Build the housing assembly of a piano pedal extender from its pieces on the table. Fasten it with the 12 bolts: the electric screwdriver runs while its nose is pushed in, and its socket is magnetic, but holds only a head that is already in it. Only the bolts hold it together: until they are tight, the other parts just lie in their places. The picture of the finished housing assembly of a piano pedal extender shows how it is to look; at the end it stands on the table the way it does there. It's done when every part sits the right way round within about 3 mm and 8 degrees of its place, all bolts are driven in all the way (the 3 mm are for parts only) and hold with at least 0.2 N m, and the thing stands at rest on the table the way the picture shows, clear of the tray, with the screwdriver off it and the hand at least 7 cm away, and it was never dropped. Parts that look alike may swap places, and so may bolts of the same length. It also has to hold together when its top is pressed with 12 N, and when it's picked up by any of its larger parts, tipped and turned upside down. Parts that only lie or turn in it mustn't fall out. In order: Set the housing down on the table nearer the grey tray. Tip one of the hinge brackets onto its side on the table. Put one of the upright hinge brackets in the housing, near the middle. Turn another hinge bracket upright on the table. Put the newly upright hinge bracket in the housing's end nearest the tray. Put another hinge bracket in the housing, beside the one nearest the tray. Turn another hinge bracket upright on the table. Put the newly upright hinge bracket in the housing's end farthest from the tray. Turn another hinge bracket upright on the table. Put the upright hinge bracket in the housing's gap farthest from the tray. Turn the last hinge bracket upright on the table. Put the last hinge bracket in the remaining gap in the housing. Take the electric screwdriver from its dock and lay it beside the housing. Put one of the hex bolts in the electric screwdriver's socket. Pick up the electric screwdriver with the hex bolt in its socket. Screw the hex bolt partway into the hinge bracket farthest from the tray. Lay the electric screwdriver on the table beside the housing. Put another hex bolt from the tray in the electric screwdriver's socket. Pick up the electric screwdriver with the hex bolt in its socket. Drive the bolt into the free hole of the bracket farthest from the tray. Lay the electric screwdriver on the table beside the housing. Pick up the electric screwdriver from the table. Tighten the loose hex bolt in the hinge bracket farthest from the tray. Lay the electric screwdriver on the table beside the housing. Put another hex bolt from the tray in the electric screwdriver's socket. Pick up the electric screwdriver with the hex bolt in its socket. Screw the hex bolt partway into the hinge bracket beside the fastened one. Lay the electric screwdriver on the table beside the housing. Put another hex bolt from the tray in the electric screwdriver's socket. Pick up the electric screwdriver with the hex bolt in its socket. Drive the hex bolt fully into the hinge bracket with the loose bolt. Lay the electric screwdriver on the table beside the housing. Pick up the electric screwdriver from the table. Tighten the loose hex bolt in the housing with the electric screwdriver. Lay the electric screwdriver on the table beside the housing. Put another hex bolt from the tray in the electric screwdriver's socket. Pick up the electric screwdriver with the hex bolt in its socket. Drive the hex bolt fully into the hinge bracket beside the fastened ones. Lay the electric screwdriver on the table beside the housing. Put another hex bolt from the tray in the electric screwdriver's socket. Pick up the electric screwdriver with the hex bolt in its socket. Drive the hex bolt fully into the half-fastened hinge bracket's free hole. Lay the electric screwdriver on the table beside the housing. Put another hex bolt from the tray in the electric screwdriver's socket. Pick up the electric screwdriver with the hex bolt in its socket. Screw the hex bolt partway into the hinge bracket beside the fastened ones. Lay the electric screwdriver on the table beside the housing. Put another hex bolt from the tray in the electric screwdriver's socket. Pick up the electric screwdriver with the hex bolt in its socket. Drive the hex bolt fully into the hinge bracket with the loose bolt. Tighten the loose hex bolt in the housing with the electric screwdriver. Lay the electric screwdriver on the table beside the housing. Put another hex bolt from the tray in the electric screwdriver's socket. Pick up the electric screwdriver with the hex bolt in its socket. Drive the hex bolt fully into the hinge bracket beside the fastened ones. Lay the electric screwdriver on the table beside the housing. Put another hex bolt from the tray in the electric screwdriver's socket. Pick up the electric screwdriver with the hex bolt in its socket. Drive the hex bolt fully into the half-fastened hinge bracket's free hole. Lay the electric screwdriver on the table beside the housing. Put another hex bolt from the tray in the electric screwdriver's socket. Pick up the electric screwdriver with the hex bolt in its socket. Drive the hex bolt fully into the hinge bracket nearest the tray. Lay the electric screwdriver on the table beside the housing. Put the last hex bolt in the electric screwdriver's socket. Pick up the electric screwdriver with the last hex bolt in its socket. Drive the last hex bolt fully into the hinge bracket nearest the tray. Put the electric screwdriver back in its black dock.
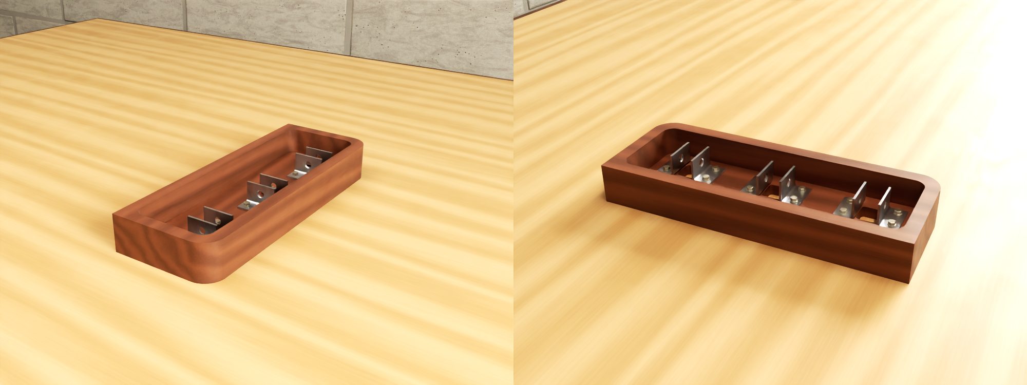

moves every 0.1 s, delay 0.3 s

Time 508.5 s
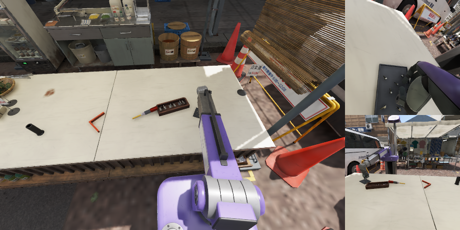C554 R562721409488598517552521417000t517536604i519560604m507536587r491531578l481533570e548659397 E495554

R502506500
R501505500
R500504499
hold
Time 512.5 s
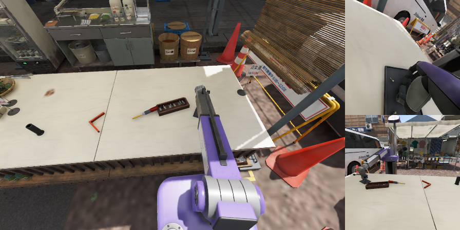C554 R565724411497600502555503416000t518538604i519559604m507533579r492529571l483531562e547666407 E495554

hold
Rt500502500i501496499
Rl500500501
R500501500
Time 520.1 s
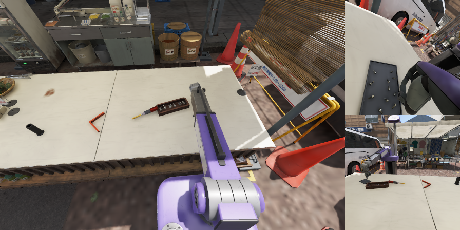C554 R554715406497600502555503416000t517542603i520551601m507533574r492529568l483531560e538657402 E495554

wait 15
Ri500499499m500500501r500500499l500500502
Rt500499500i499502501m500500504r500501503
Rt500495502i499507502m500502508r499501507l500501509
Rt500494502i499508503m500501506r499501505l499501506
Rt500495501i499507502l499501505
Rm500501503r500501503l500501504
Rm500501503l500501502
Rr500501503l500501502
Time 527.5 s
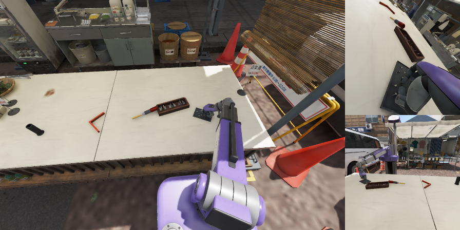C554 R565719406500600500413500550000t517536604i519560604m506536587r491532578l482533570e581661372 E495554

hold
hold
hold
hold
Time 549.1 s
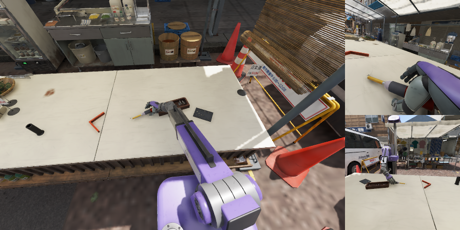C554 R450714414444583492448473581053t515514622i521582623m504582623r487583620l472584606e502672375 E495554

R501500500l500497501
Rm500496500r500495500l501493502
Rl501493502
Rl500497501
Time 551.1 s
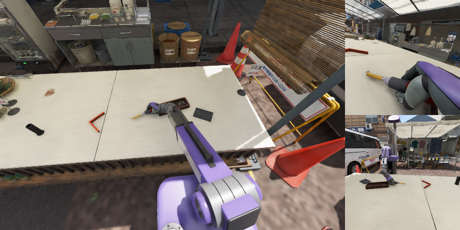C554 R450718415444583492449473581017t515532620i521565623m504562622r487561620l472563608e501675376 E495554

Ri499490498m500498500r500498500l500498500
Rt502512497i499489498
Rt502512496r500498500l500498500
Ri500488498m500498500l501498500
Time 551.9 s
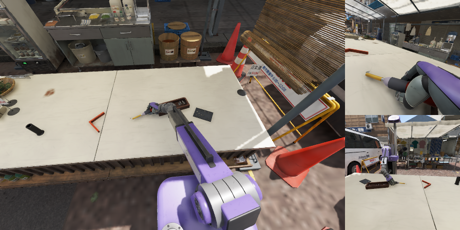C554 R450717415444583492449473581013t514532621i521564623m504558622r487556620l472558608e501675376 E495554

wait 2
Rt503514495
hold
R502493497
R503484494499501500500
R504481492498502500500
R504485492l500499500
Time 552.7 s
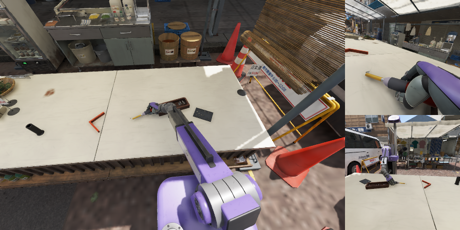C554 R450717415444583492449473581013t514532621i521563623m504556622r487555620l473558608e501675376 E495554

R503492494499501501500
hold
hold
hold
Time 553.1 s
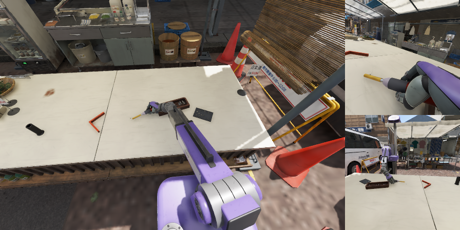C554 R451713412444583492450474583013t513532621i522563623m504556622r487555620l473557608e502670373 E495554

R502498499
hold
Rt505514495
hold
hold
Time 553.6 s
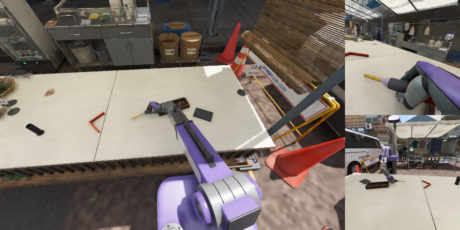C554 R451712412444582492450474583013t513532621i522563623m504556622r487555620l473557607e502670372 E495554

Rt504515495
hold
hold
hold
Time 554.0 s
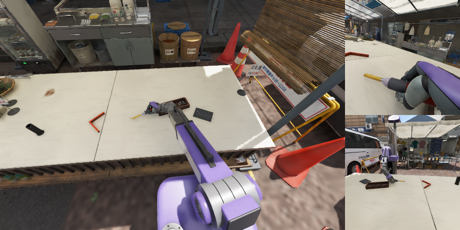C554 R451712412444582492450474583013t514532621i522563623m504556622r487555620l473557607e502670372 E495554

hold
Rt505515495
hold
hold
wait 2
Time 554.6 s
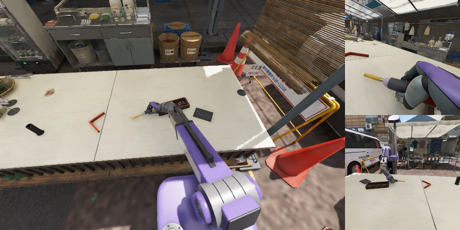C554 R451712412444582492450474583013t514532621i522563623m504556622r487555620l473557607e502670372 E495554

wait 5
R501500499500501500500
R502504499499503499500
R502508498498505498500
R502509499
R502508499
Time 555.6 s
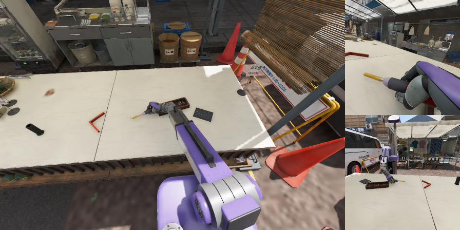C554 R451712412444582492451474583013t514531622i522563623m504556622r487555620l473557607e502670372 E495554

R502505500
R501503499t503510497i499494499
R501501499t501502500i500499500
Rt500499500i500501500
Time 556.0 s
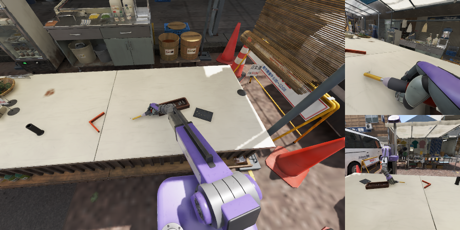C554 R451716411445583493454477586013t514531622i522563623m504556622r487555620l473557607e501672371 E495554

Rm500501500r500501500l500501500
Rt500499499i500501500m500502500r500502500l500502500
hold
Rt501498500i500502500m500503500r500503500l500503500
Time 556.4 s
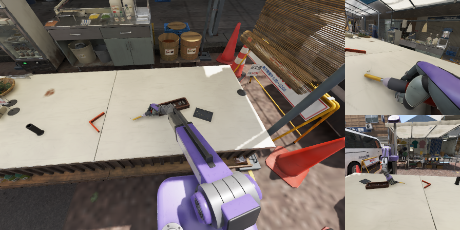C554 R451717411445583493454477586016t514530622i522564623m504556622r487555620l473557607e501673371 E495554

hold
R501499500t501498500i500502500m500503500r500503500l500503500
Rt500496500i500505500m500508501r500507500l500508500
Rt500493500i500507500m500512501r500509500l500512500
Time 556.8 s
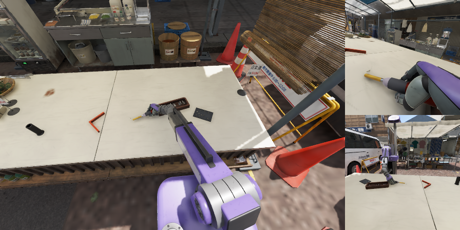C554 R451717411445583493454477586019t514528621i522566623m504559622r487558620l473559607e501673371 E495554

Rt500493501i500508500m500513501r500514500l499513500
Rt501495500r500512500l500509500
Rt501498500
Rl500503500
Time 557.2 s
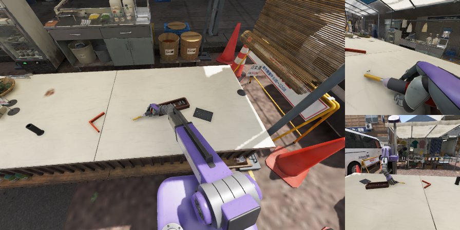C554 R451717412445583493454477586032t514523622i522571623m504569623r487566620l473569608e501673371 E495554

Rl500502500
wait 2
Rt500499500m500501500r500501500l500502500
R501498499t500495500i499504499m500505500r500504500l500505499
Rt500493500i499507499m500507500r500507500l500507499
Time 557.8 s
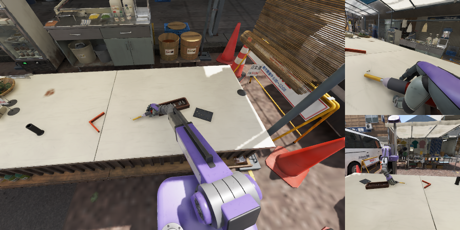C554 R451717412445583493454477586040t515520622i522576623m504575623r487576620l472577607e501673371 E495554

Rl500505499
Ri500503500
hold
hold
hold
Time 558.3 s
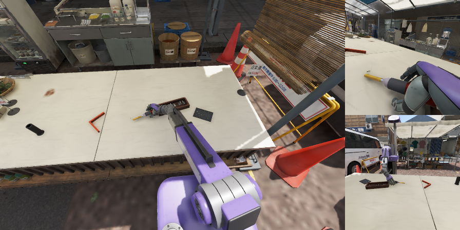C554 R451717411445583493454477586053t515514622i521582623m504582623r487583620l472583606e501673371 E495554

hold
R501495499
R502490498
R503483495
R504476493
R504470493
R503468496
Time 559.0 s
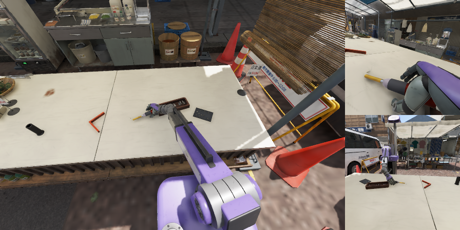C554 R451716411445583493454477586054t515513622i521582623m504582623r487583620l472584606e501672371 E495554

R501474499
R501486500
hold
R501499500
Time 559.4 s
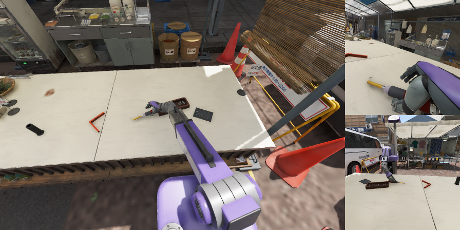C554 R452706409445583493454477586054t515513622i521582623m504582623r487583620l472584606e503663368 E495554

hold
hold
hold
hold
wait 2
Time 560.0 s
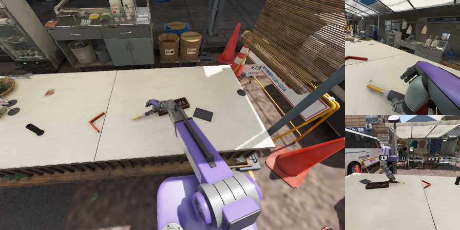C554 R452703409445583493454477586054t515513622i521582623m504582623r487583620l472584606e503661368 E495554

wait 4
R501504499501498501500
R500511498503495502500
R500512499504495502500
R500506499
hold
hold
hold
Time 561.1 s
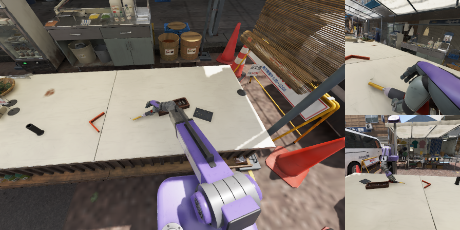C554 R452706409444582493451473583054t515513622i521582623m504582623r487583620l472584606e503664369 E495554

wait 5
R501500500
R501506500500500499500
R501512500500500498500
R500517501
R499518503
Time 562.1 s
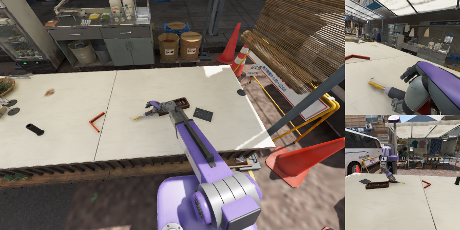C554 R452706409444582493450473582054t515513622i521582623m504582623r487583620l472584606e504665369 E495554

R499517504
R499514504
R499510503
R500506501t500501500i500497500m500498500r500498500l500498500
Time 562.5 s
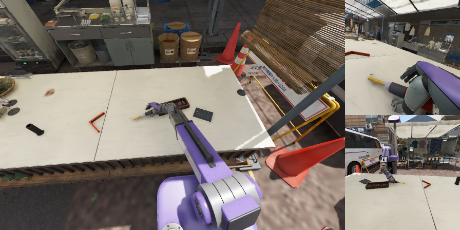C554 R452712410445583493450474582054t515513622i521582623m504582623r487583620l472584606e503670370 E495554

R500503500t500504500i500494500m500495500r500495500l500495501
Rl500497501
Rm500496500r500495500l501500500
Rt500502500l500499500
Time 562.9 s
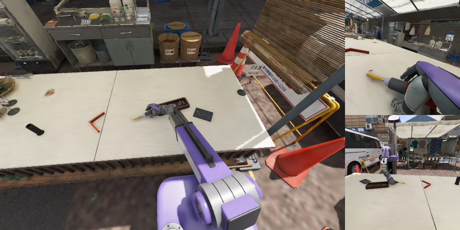C554 R451717411445583493450474582053t515513622i521581623m504582623r487583620l472583606e502674372 E495554

Rt500502500l500498500
Rt500499500
Rt500504500i500497500m500498500
Rt500509499i500494500m500496500r500494500l500494501
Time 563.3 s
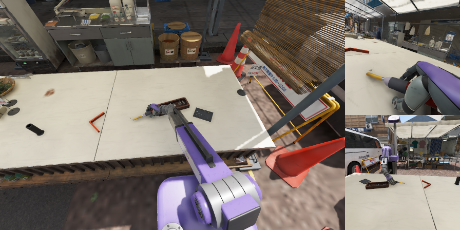C554 R451717411445583493450474582044t515517622i521576623m504576623r487577620l472580607e502674372 E495554

Rt501513497i500492499m500495499
Rt501513497i500491499m500494499
Rt501510497i500492499m500494499
Rt500507499r500495500l500494500
Rt500507499i500495500m500496500r500494500l500493500
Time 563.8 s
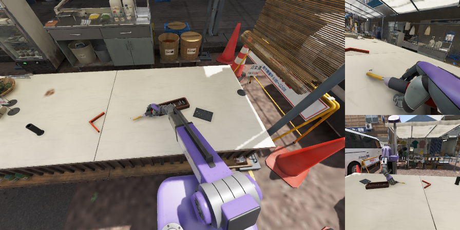C554 R451717411445583493450474582032t515525621i521571623m504573623r487572620l472574608e502674372 E495554

Rm500497500r500494500
Rt501508498i500493499m500496500r500495500l500496500
Rt501509498i500492499m500496500r500496500l500496500
Ri500491498r500496500
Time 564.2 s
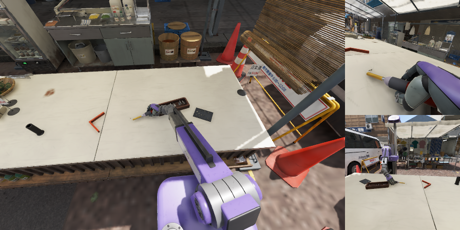C554 R451717411445583493450474582021t516531620i521566622m504567622r487567620l472568608e502674372 E495554

Rt501510497m500497499l501497500
Rt501511497i500490498m500497500r500497500l501497500
hold
hold
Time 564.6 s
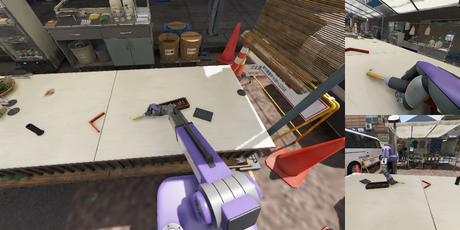C554 R451717411445583493450474582017t515532620i521565623m504562622r487561620l472563608e502674372 E495554

Rt502512497i499490498m500498500r500498500l500498500
Rt502512496
Ri499489497m500498499r500498500l500498500
Rt502513496r500498500l500498500
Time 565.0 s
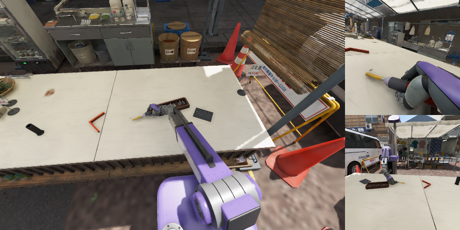C554 R451718411445583493450474582015t515532621i522565623m504559622r487559620l473560608e502674372 E495554

Ri500488498m500499500
Rm500499500
hold
hold
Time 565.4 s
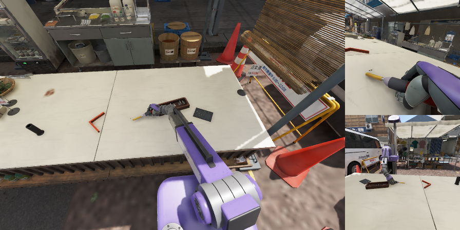C554 R451717411445583493450474582013t515532621i521564623m504557621r487556620l473558608e502674372 E495554

hold
hold
hold
R502497498
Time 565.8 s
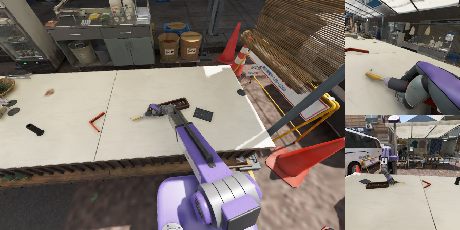C554 R451717411445583493450474582013t514532621i522563623m504557621r487556620l473557608e502674372 E495554

R503489495499500500500
R504482492t503514495
R504482492i499491498l500499500
R504488493
R503494496t505515495
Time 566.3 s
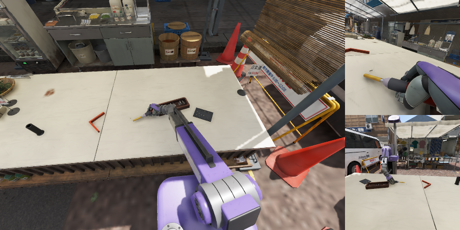C554 R451716410445583493450474583013t513531622i522563623m504557621r487556620l473557608e502673371 E495554

hold
hold
hold
hold
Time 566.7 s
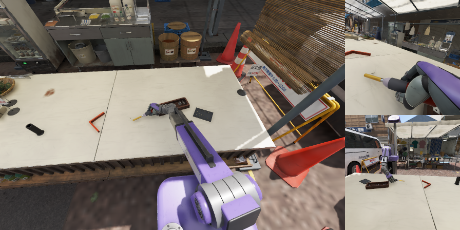C554 R452712408445583493450474583013t513531622i521563623m504557621r487556620l473557607e503669368 E495554

hold
hold
Rt505515495
hold
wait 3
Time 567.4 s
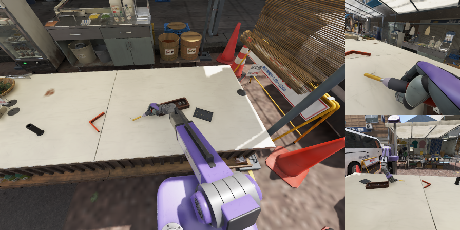C554 R452712408445583493450474583013t514531622i521563623m504557621r487556620l473557607e503669368 E495554

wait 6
Rt505515495
hold
hold
hold
hold
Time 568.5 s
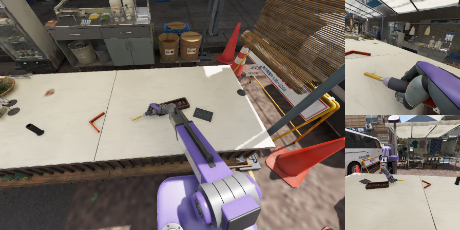C554 R452712408445583493450474583013t515531622i521563623m504557621r487556620l473556607e503669368 E495554

R501501499499501500500
R501506498498503499500
R501509498498503499500
R501509499
R501506500
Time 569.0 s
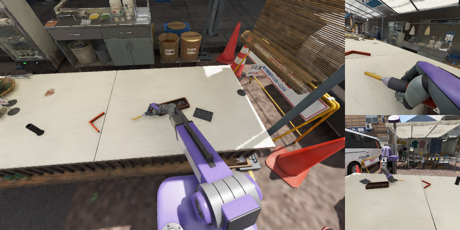C554 R452712408445583492450475583014t515531622i521563623m504557621r487556620l473556607e503669368 E495554

R501504500
R501503499t502508498i499495499
Rt500499500i500501500
Rm500501500r500501500l500501500
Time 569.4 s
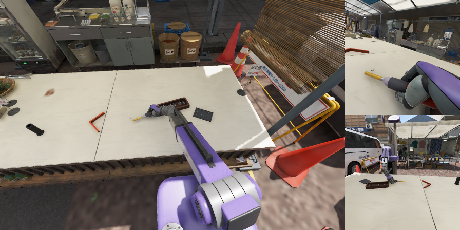C554 R452716408446584492452477585014t515531622i521563623m504557621r487556620l473556607e502672368 E495554

hold
Rt501499500i500501500m500502500r500502500l500502500
Rm500502500r500502500l500502500
Rt501498500i500502500m500502500r500502500l500502500
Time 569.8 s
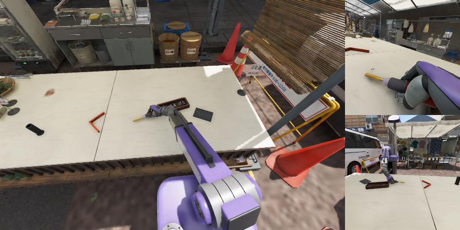C554 R452717408446584492452477585016t514530622i521565623m504557621r487556620l473557607e502673368 E495554

Ri500501500l500502500
Rt500497500i500502500m500503500r500503500l500503500
Rt500495500i500505500m500509501r500507500l500508500
Rt500493500i500508500m500513501r500509499l500513500
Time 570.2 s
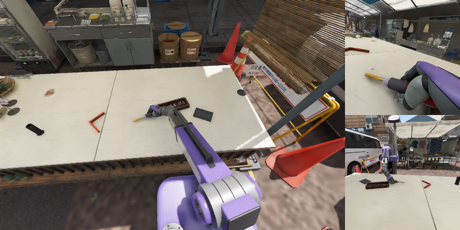C554 R452717408446584492452477585019t515528622i521566623m504559621r487558620l473559607e502673368 E495554

Rt500494500i500507500m500512501r500513500l500513500
Rm500508501r500512500
Rr500508500
Rl500503500
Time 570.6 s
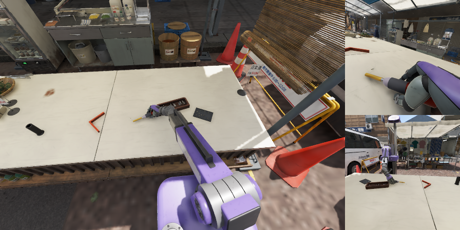C554 R452717408446584492452477585030t515524622i521571623m504567622r487564620l472566608e502673368 E495554

hold
hold
Rl500501500
Rt500498500i500503500m500503500r500502500l500503500
R501498500t500494500i500506500m500506500r500506500l500506499
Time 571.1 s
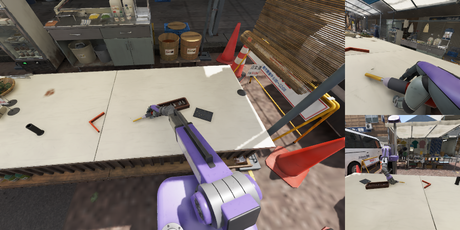C554 R452717408446584492452477585040t515520622i521575623m504575623r487576619l472577607e502673368 E495554

Rt500493500i500507500m500507500r500507500l500506499
Rr500505500
hold
hold
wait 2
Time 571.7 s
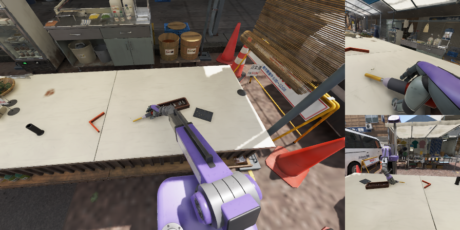C554 R452717408446584492452477585053t515514622i521581623m504581623r487582619l472583606e502673368 E495554

R501498499
R502493497
R503486495
R504478493
R504472493
R503467495
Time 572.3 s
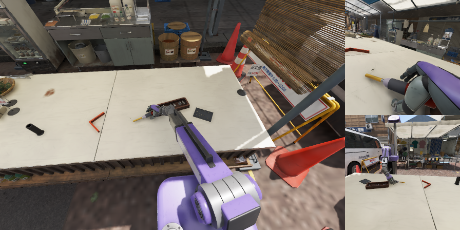C554 R453716407446584492452477585054t515513622i521582623m504582623r487582619l472583606e503672368 E495554

R502469498
R501479500
hold
hold
